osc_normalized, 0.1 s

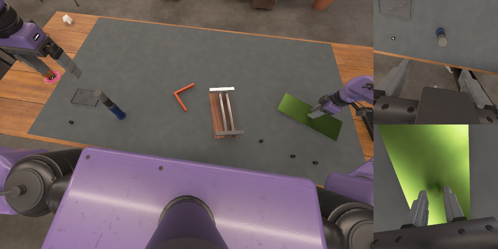R 508 -598 36, 0 0 -100, -89 46 0, 30. L 341 419 358, 0 0 -100, -1 -100 0, 94. Base. Camera 105 8 672, 36 5 -93, 14 -99 0

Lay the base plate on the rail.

[-0.004, -0.006, -0.014, 0.000, 0.000, 0.000, 0.36, 0.000, 0.000, 0.000, 0.000, 0.000, 0.000, -1.00, 0.000, 0.000, 0.000]
